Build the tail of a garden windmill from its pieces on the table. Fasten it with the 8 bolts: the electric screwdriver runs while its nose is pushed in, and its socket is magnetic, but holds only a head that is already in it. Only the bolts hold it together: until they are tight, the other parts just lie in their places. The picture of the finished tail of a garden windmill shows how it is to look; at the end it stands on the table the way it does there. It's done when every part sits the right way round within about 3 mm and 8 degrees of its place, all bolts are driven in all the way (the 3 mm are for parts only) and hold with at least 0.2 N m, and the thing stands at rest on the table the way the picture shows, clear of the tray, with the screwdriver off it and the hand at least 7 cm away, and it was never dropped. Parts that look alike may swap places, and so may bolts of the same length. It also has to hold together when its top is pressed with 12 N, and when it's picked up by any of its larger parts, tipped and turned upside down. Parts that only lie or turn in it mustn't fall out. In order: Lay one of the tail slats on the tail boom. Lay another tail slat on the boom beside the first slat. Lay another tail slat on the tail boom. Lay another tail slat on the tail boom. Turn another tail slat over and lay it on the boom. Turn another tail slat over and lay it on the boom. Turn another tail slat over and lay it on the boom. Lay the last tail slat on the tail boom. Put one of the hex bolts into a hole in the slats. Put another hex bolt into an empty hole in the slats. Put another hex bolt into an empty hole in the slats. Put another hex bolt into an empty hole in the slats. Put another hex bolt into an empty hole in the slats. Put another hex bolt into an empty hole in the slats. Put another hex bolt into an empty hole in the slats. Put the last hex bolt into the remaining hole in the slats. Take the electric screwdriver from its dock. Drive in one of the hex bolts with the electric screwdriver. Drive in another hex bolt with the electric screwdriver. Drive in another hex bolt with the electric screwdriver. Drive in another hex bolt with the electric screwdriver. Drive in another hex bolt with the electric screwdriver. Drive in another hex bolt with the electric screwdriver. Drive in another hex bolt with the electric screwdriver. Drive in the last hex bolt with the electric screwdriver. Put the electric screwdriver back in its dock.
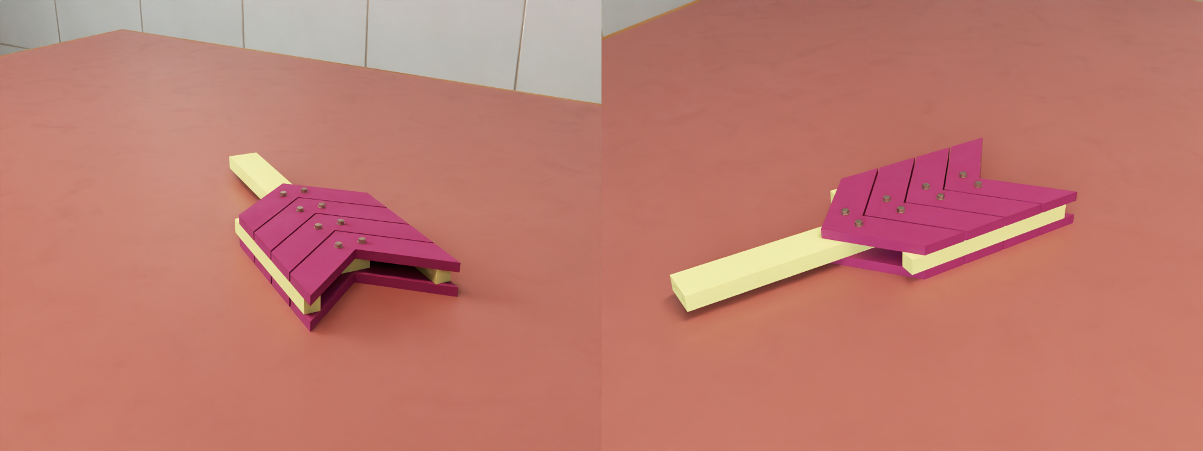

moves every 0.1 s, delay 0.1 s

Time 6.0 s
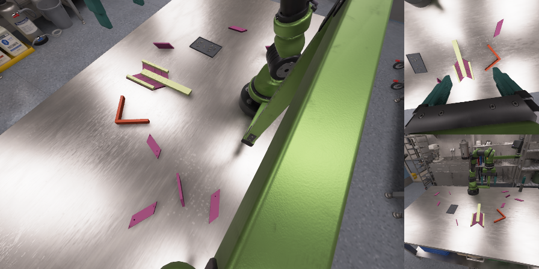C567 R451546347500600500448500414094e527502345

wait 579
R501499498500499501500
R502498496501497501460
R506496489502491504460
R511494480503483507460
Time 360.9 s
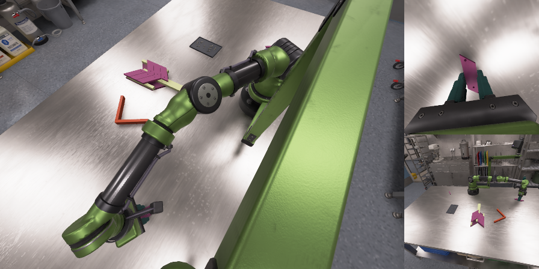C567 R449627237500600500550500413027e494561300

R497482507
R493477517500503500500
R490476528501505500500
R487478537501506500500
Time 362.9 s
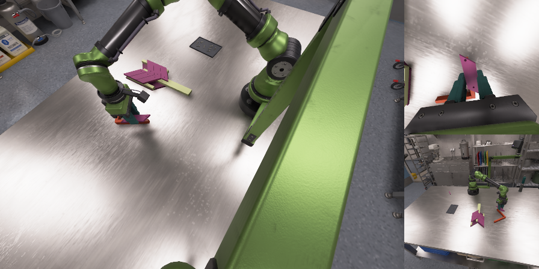C567 R433617318501600500505500400027e492533361

R500507501
R500503500
hold
hold
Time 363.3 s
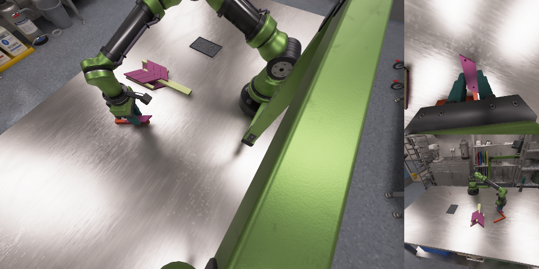C567 R433621319501600500505500400027e492534361

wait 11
R500502500
R499503500499500500500
R499504500
R500504500
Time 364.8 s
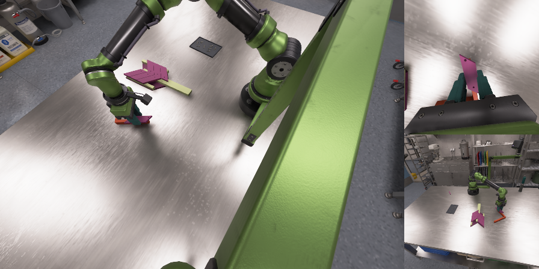C567 R433621320501600500505500400027e491535362

hold
R500502500500500500514
R500501500500500500511
R500500500
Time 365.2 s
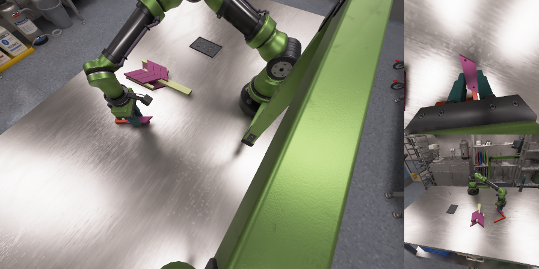C567 R433622319500600499505499400027e491535362

hold
hold
hold
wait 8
Re504486481
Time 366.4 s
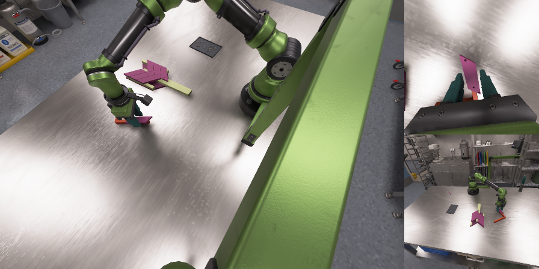C567 R433622319501600499505499400038e491535362

hold
hold
hold
hold
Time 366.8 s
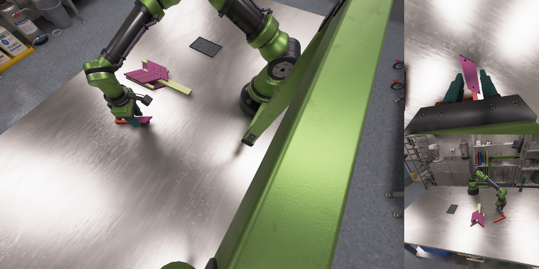C567 R433622319501600500505499400038e492532357

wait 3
R500500500501500500500
R500499500504500500500
R501499500510500500500
R502497500519500501500
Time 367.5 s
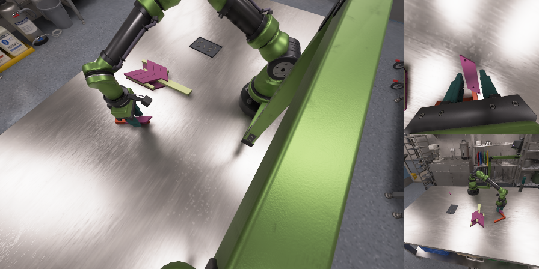C567 R433622320501600504505504400038e492532356

R502496498526500502500
R501496496529500502500
R501497495530500501500
R500498495530500501500
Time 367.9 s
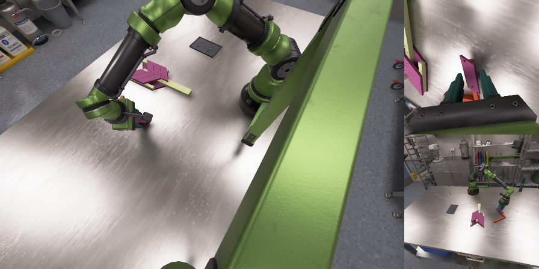C567 R434621318499592540504540408038e491532339

R500500495531500501492
R500501497532499502500
R500501498532499502500e501545455
R500501500530500501492e500548467
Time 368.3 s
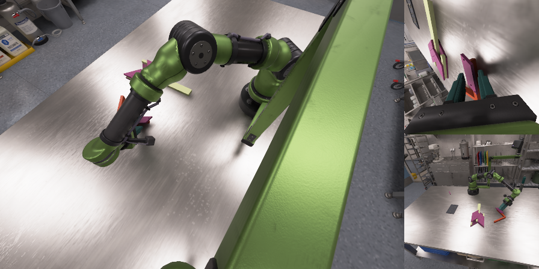C567 R434621317497564576503577436030e491544315

R501503501524500501500
R500503503515500501496e501527488
R500502504508500500500
R500502506
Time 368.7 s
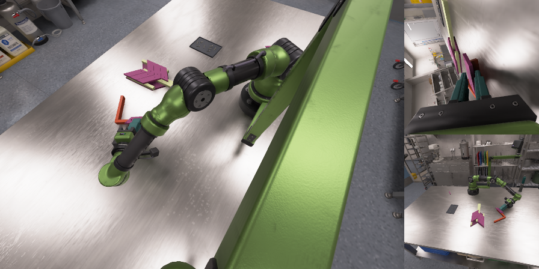C567 R434621317496539592501592461019e491561304

R500502505501500500500e496500506
R499501504
R500500502500500500492
R500500500
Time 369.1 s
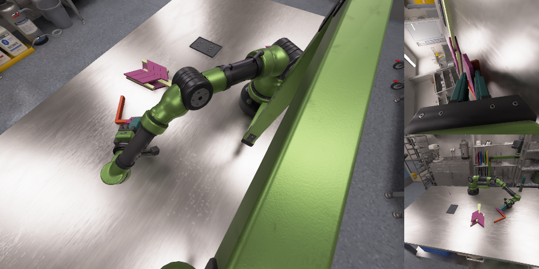C567 R434622319496537593502593463012e490562306

R500500500500500500496
hold
hold
hold
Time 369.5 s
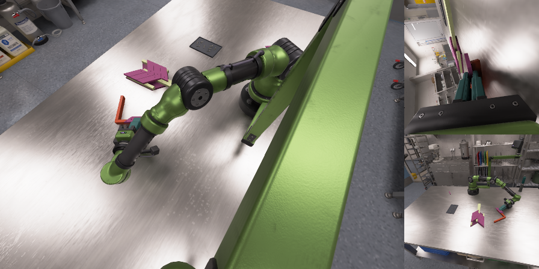C567 R434622319496537593501593463009e490562306

R500502499499500500497
R500502499499500500497
R500502499499500500497
R501502499499500500497
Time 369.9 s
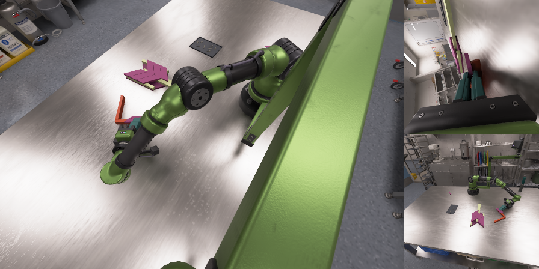C567 R434621319496537593501593463008e490562306

R501502499499500500497
hold
R501503499499500500497
hold
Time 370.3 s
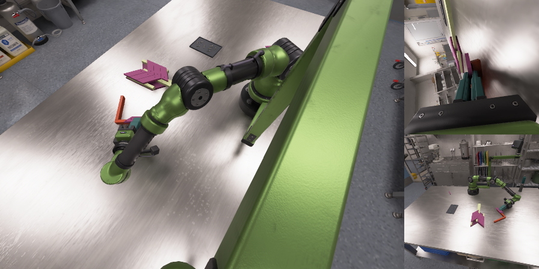C567 R434621319496537593501593463008e490562306

hold
hold
hold
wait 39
R501502499
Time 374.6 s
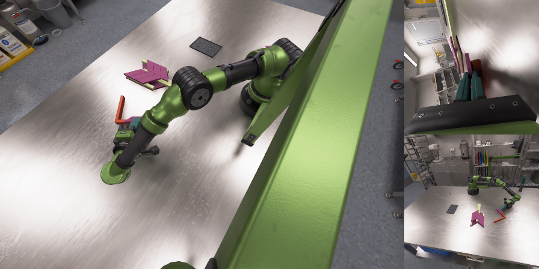C567 R434621319496536593501593464008e490562306

R501500498e498500505
R501496498498499500500
R501490499496498500500
R501485502491495499500e498466522
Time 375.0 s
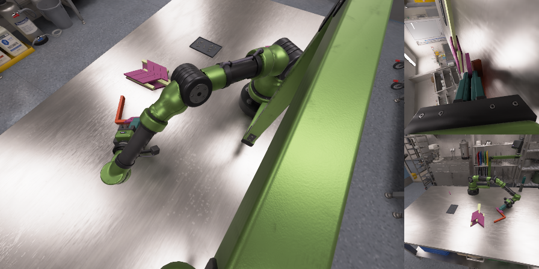C567 R434620319495538592502593462008e490561307

R502483505484489497500
R504484509477483495500
R508488511471479493500
R511493512468477490500
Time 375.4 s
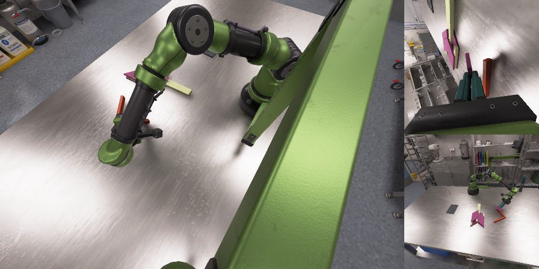C567 R435613322481561577516579441008e489541323

R514496511468475486500
R515498510470475483500
R516500510471475481500
R518501511472474478500
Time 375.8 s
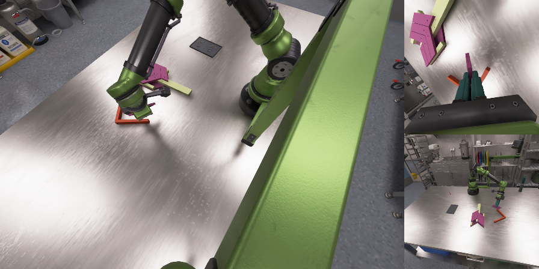C567 R441612326477591534554541426008e498524356

R520502513473473474500
R520503514476473471500e499530544
R521505514480473470500
R523507515483474469500
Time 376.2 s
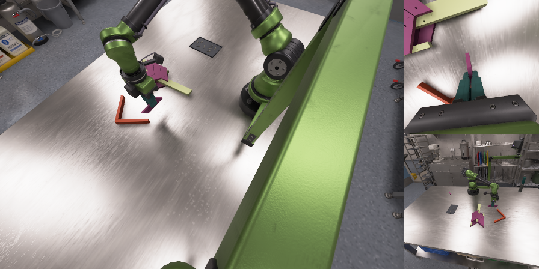C567 R449612332510599495585489449008e503529379

R524509516486474468500
R523511517490475468500
R522513517493476469500
R517516515496480474500
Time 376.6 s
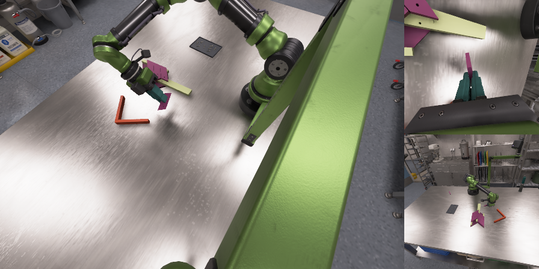C567 R459616339557582490581443486008e494542378

R512518511498485481500
R507516507499490488500
R503513504
R501509502500498499500
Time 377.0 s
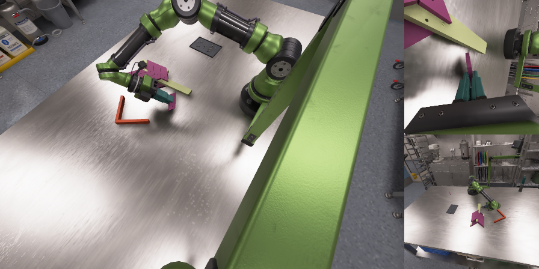C567 R464623343576565500565424503008e486552368

R500504501500499500508e499506502
hold
R500501500
hold
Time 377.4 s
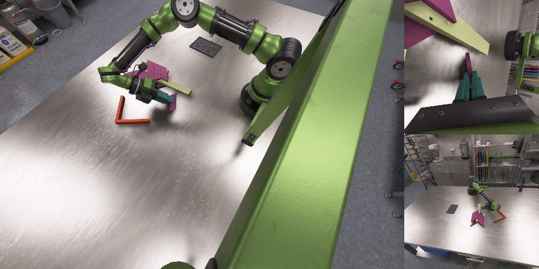C567 R464625343577564501564423503012e485554368

R500501500
R499501500
R498501500
R495501500
R493501499
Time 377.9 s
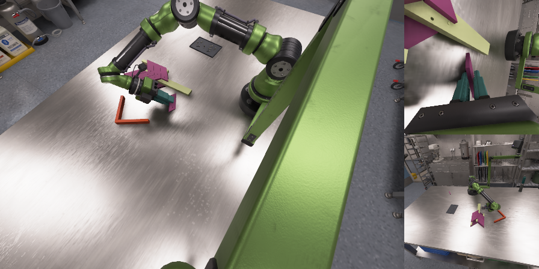C567 R463625343577564501564423503015e485554368

R492501499
R492501499
R493501500
R495501500
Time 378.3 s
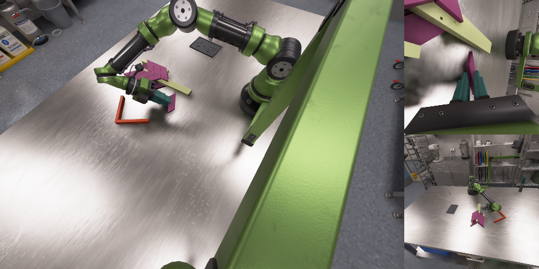C567 R460625343577564501564423503015e484556365

R496501500
R498501500500500500500
hold
hold
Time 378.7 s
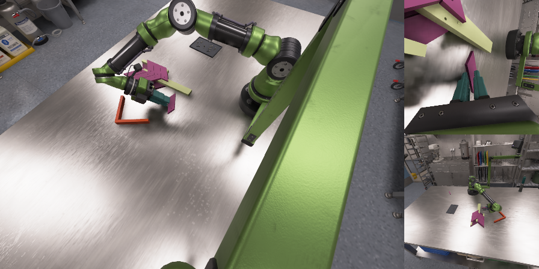C567 R459625343577564501564423503014e483556364

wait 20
R499500500
R499499500
R499495500500502501527
R498490499500506502500
R498486498501513504500
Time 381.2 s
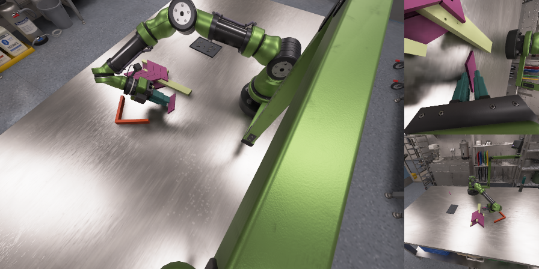C567 R459624343576564501564424502016e483556364

R499485495501523506500
R500486494502531508500
R499488494503535509500e528485547
R499490495505537509500
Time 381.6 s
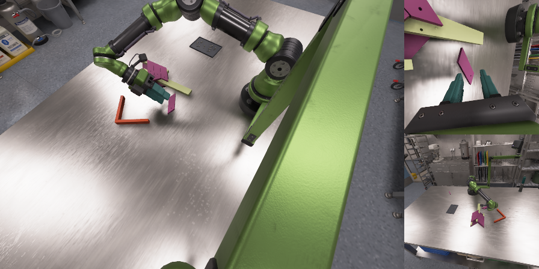C567 R459618341567571480568430480042e489550376

R499492496506539508500
R498494496507541507500
R498496497509541507500e538476525
R498497499510541505500
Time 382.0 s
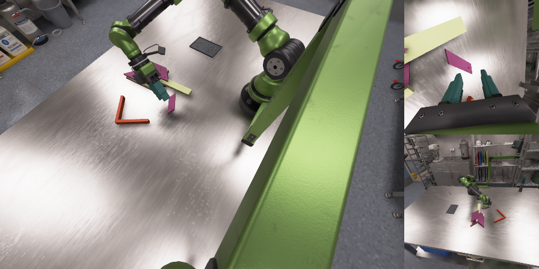C567 R458615339539581456554441439042e504542392

R498498501510541504500
R498499502511541502500
R499500502511541501500
R500501503511541499500
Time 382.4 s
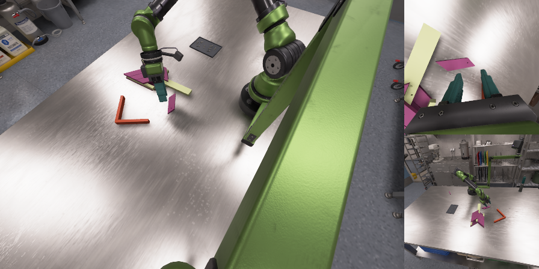C567 R458614339506590456511456411042e518528394

R501502504511540497500
R502502504511540496500
R503503504510540494500e502475458
R504505504508540493500
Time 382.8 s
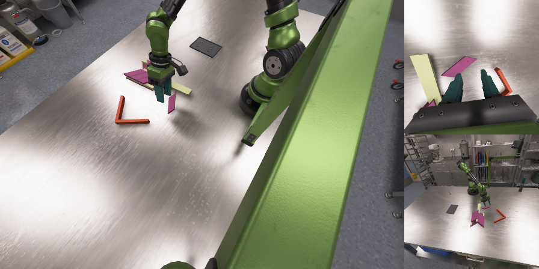C567 R458615341487596474456471415042e523513379

R505507503507539492500
R505508502506538491500
R506510502505538490500
R506512502504536491500
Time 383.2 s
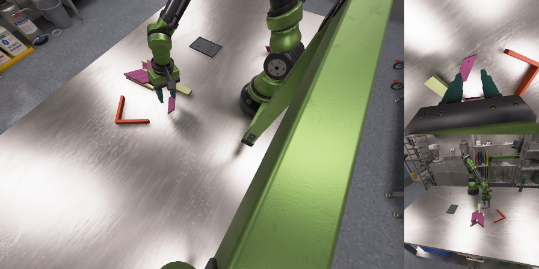C567 R460617342489599492414486451042e521508365

R505512501503530492500e486506492
R504510500502522494500
R503506500501512496500
R501503500500505498500
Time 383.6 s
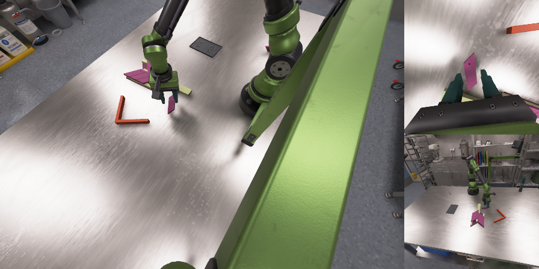C567 R463622342499600500400499492042e515510360

hold
hold
hold
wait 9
R500503500
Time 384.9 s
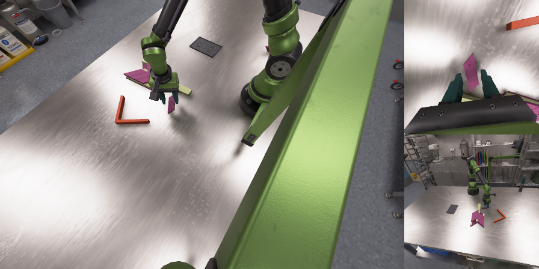C567 R463623342500600500400500497042e515510360

R501507500
R501509500
R500509501500500501492
R500506501
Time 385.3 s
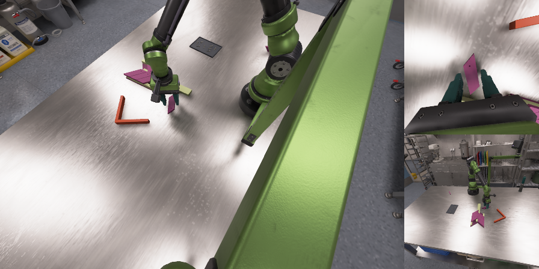C567 R463626342500600500400500497042e513511360

hold
R500500500500500500492
R500500500500500500492
R500500500500500500492
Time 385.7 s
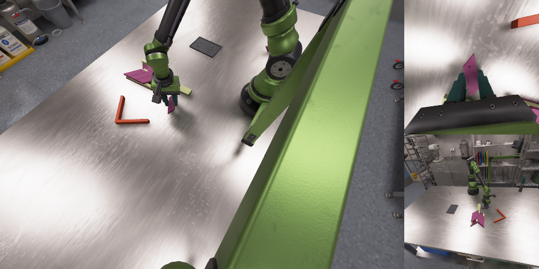C567 R463627342500600500400500497027e512512360

hold
hold
R500500500500500500492
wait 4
Re500496481
hold
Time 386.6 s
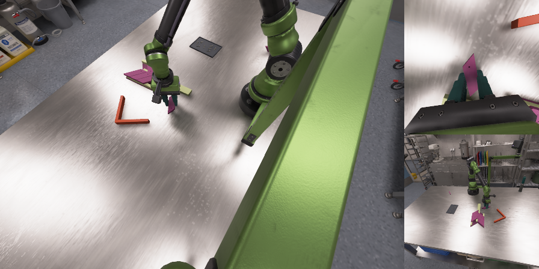C567 R463627342500600500400500497027e512512360

hold
R500500500
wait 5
R500499500
R500496500
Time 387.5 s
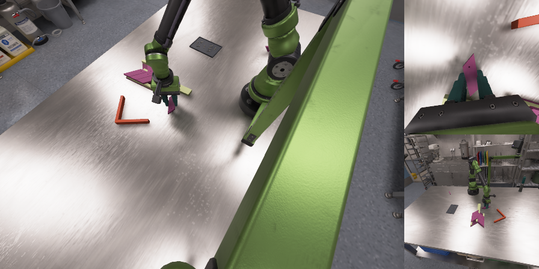C567 R463627342500600500400500497027e513511355

R499490501500498499500
R498484502500495499500
R496480505500488499500
R493479509500478498500
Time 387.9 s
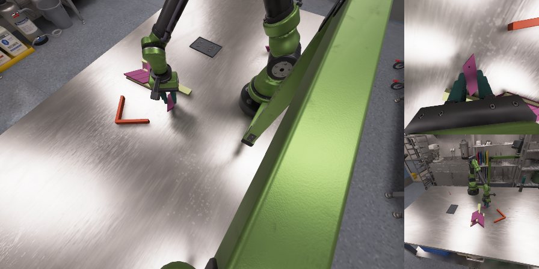C567 R463622343501600500400501491027e515509355

R490482513501470497500
R488486515502464496500
R487490516502460496500
R487492517502459497500
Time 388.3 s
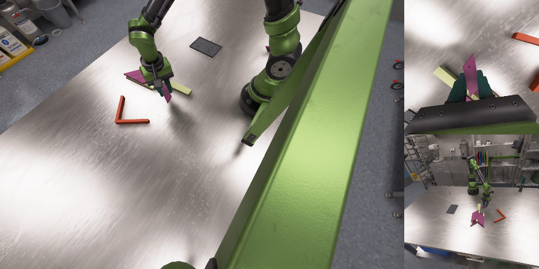C567 R458615349505600503415506448027e516509358

R487493518503460498500
R488495517503462498500
R488496517504462498500
R487498518504461499500
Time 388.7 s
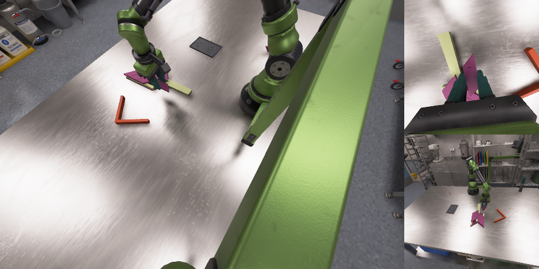C567 R453612356505599510458511410027e514511362

R486499519504460500500e498505512
R486502519504461500500
R487506516504466500500
R490510512503473501500
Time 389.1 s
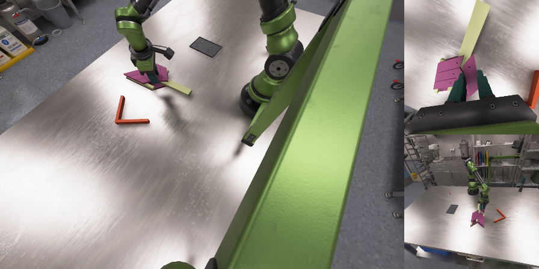C567 R447612364498599517513517402027e513513366

R494512507502483501500
R497513503501492500500
R499511501500497500500
R500507500
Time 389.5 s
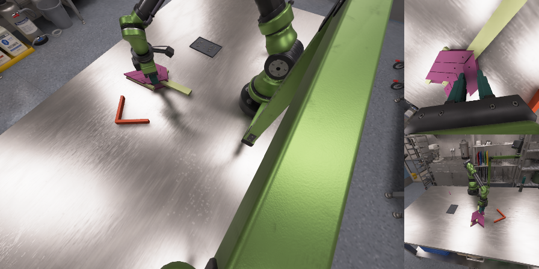C567 R444617367494598518534519408027e511516369

R500503500
hold
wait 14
R500501500
R501503501
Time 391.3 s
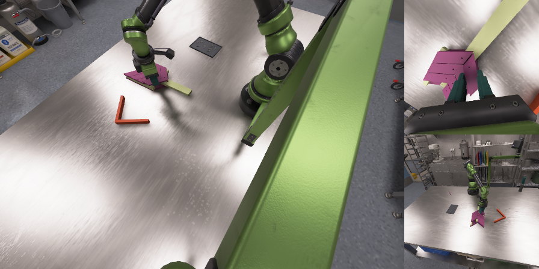C567 R444618367494598518534519408027e510517369

R501506501
R501506501
R500505500
hold
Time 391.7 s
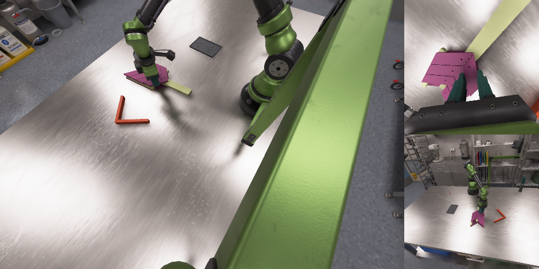C567 R445620367494598518534519408027e509517369

R500501500500500500514
R500501500500500500504
hold
hold
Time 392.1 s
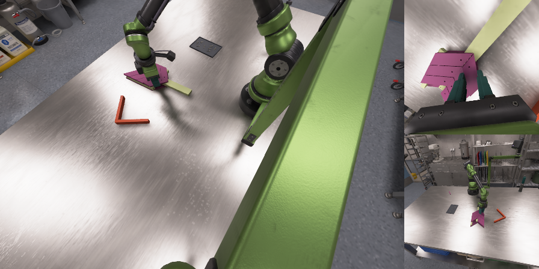C567 R445621367494598518534519408030e509517369

R500500500500500500492
hold
hold
hold
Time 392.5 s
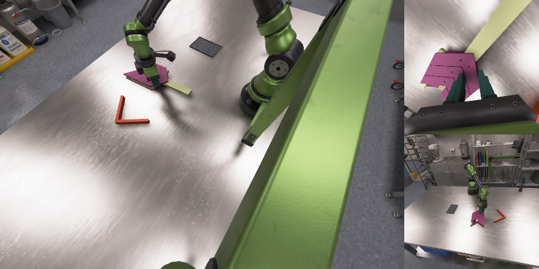C567 R445621367494598518534519408031e509518369

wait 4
R500500500500500500503
hold
hold
hold
R500500500500500500495
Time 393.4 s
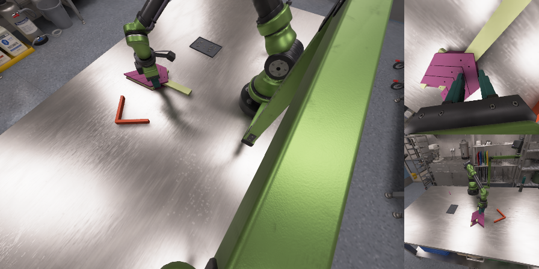C567 R445621367494598518534519408036e509518369

hold
Re499494483
R500499500500500500505
hold
